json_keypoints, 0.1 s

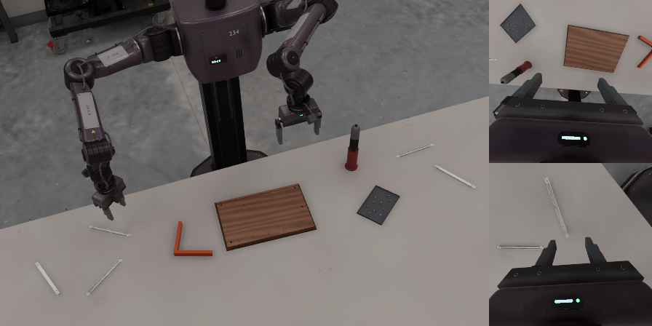R 462 -513 881, 0 0 -100, -69 72 0, 56. L 567 107 1121, 0 0 -100, 0 -100 0, 110. Base. Camera 1668 -314 2324, -65 14 -75, 29 95 -7
{"right": {"points": [461.9, -514.0, 1000.7, 488.5, -541.1, 880.6, 435.8, -485.9, 880.8]}, "left": {"points": [567.3, 106.7, 1241.0, 567.3, 42.0, 1120.8, 567.6, 172.0, 1121.1]}, "base": [0.0, 0.0, 0.000]}

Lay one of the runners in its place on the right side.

{"right": {"points": [460.6, -543.8, 973.0, 492.1, -566.3, 853.2, 431.3, -520.3, 852.8]}, "left": {"points": [567.1, 106.8, 1240.8, 567.0, 42.0, 1120.7, 567.5, 172.0, 1120.9]}, "base": [0.0, 0.1, 0.000]}
